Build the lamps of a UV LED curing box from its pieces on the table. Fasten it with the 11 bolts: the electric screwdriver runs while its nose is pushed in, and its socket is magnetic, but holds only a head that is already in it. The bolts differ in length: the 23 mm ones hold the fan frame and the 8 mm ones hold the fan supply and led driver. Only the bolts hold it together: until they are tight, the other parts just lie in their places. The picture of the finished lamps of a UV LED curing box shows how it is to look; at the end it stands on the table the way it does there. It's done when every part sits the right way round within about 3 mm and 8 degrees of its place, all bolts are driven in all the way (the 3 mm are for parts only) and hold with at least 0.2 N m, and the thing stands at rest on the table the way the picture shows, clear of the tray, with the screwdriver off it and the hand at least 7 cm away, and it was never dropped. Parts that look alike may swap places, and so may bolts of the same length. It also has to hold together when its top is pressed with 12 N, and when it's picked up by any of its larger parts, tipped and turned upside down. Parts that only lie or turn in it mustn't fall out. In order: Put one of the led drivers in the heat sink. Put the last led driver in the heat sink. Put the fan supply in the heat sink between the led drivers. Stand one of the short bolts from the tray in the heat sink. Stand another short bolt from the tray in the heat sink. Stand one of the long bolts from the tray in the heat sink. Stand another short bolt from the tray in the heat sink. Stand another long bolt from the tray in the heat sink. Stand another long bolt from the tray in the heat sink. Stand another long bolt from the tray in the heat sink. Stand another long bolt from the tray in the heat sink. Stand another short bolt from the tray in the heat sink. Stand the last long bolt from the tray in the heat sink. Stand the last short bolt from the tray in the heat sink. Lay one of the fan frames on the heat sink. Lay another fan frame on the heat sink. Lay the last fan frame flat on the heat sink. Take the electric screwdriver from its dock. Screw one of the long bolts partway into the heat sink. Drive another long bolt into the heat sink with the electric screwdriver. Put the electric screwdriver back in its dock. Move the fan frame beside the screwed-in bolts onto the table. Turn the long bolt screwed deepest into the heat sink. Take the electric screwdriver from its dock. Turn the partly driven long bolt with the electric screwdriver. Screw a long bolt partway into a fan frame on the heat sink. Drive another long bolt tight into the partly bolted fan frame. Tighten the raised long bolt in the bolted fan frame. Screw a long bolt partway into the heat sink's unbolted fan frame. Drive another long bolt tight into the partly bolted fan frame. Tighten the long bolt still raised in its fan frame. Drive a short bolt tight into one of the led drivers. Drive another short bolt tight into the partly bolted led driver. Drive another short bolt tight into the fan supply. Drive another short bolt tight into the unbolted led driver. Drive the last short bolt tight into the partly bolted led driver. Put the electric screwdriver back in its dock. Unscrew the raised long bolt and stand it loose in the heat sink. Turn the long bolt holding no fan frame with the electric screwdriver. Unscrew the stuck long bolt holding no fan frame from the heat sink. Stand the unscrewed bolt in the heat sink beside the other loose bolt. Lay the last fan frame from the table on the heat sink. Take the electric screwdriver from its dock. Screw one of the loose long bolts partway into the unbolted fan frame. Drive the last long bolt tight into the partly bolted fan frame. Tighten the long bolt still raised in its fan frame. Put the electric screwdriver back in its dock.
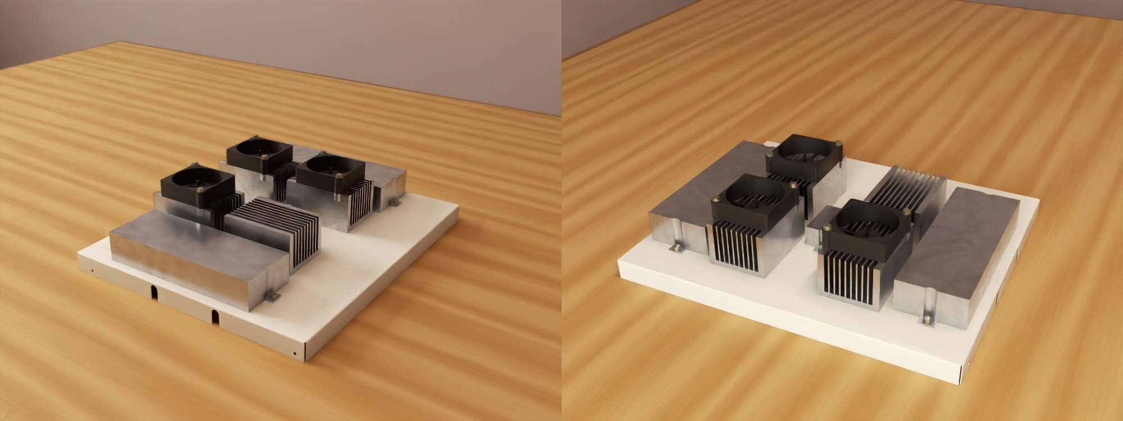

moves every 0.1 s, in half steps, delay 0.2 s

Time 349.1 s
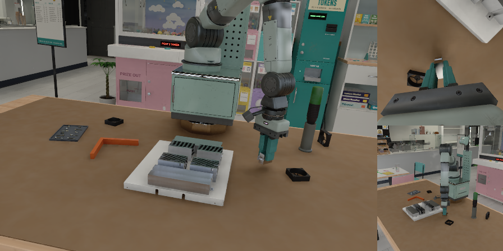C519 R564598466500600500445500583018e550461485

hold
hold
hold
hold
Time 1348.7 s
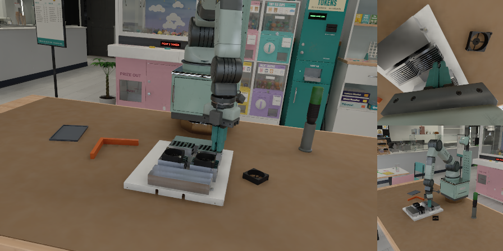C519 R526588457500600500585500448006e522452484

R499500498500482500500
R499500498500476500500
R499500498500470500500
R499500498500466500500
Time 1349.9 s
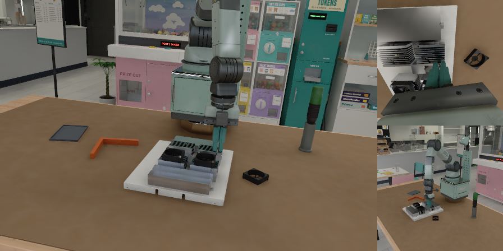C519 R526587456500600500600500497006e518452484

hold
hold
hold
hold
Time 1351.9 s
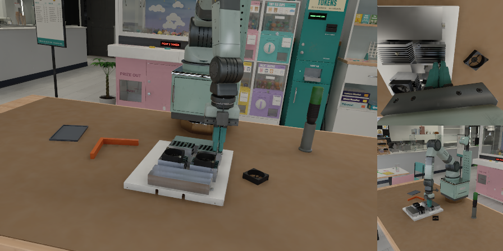C519 R526587456500600500600500498006e518452484

hold
hold
hold
hold
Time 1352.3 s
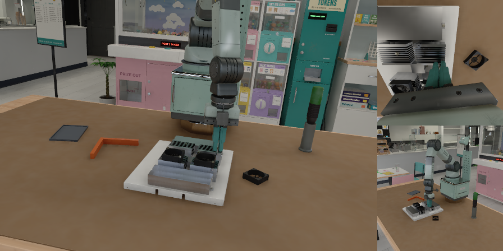C519 R526587456500600500600500498006e518452484

hold
hold
hold
hold
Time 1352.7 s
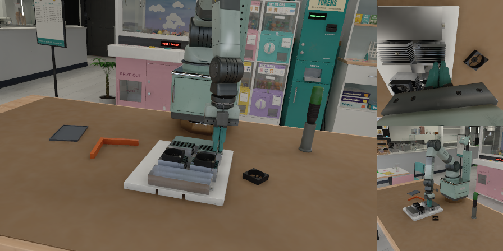C519 R526587456500600500600500498006e518452484

hold
hold
hold
hold
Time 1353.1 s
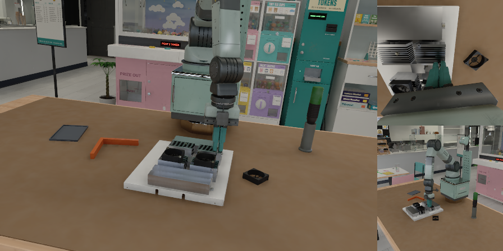C519 R526587456500600500600500498006e518452484

hold
R500498500502510499500
R500498500502522499500
R500498500500530500500
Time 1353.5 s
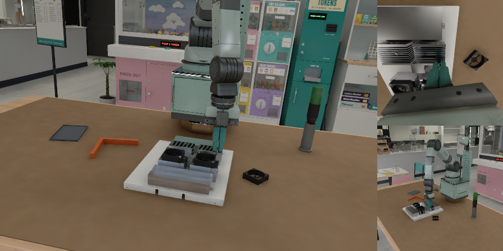C519 R526587456500600500600500496006e518452484

R500500500500530500500
R500500500500530500500
R500498500500530500500
R500498500500530500500
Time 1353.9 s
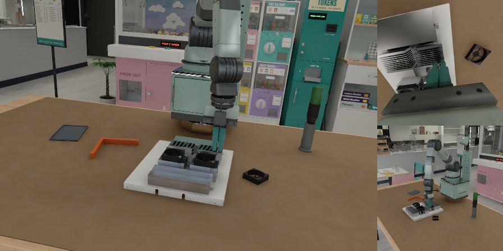C519 R526587457500600500597500475006e519452484

R500498500500528500500
R500498500500518500500
R500498500500508500500
hold
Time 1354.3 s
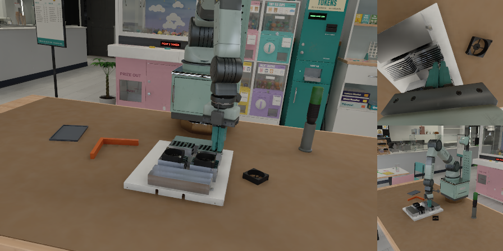C519 R526587457500600500591500458006e521452484

hold
hold
hold
hold
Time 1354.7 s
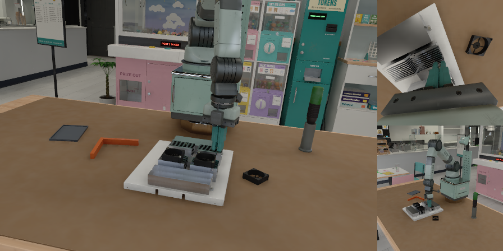C519 R526587457500600500590500457006e521452484

hold
hold
hold
hold
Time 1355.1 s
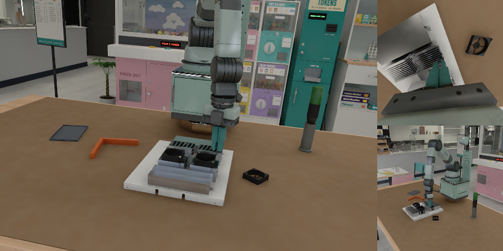C519 R526587457500600500590500457006e521452484

R500498500500500500514
R500498500500500500505
hold
hold
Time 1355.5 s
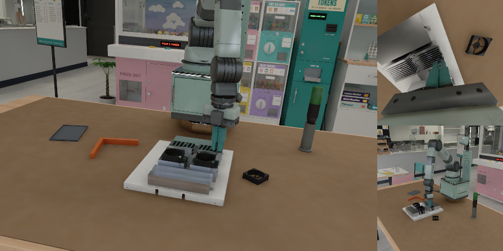C519 R526587457500600500590500457014e521452484

hold
hold
hold
hold
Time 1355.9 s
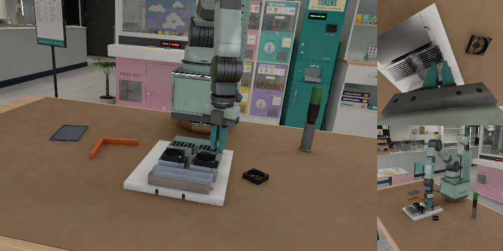C519 R526587457500600500590500457011e521452484

hold
hold
R500498500
R500496500
R500494500
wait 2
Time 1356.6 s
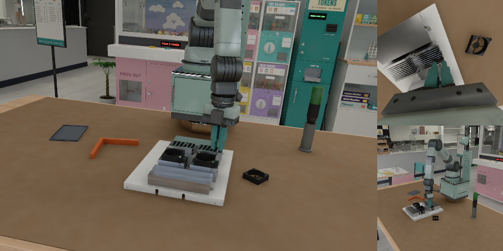C519 R526586457500600500590500457011e521451485

hold
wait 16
R500500500500500500489
hold
hold
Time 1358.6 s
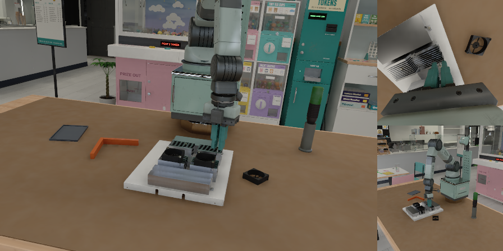C519 R526586457500600500590500457006e521451485

hold
hold
hold
hold
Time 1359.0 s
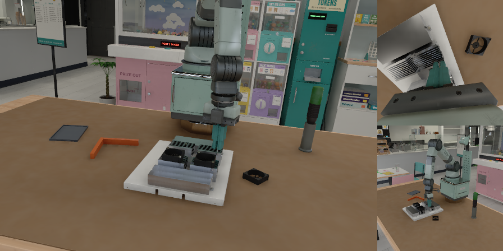C519 R526586457500600500590500457005e521451485

hold
hold
hold
hold
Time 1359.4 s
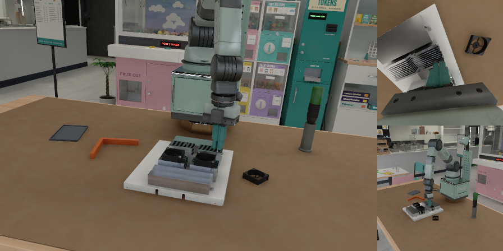C519 R526586457500600500590500457005e521451485

hold
hold
hold
hold
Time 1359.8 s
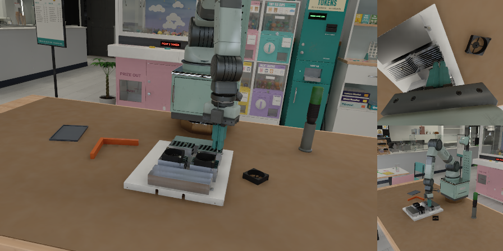C519 R526586457500600500590500457005e521451485

hold
R500500500500496500500
R502500499500488500500
R500500500500482500500
